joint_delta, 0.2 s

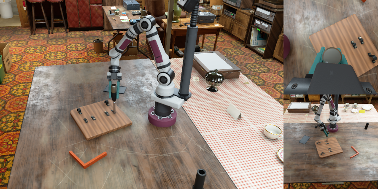R joints 83 19 125 -129 -64 60, 142 -252 146, 43 25 -87, 50 -86 0, 32. Camera 1142 506 932, -74 -42 -52, -51 86 3

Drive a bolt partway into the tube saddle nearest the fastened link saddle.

R499502502499506496468
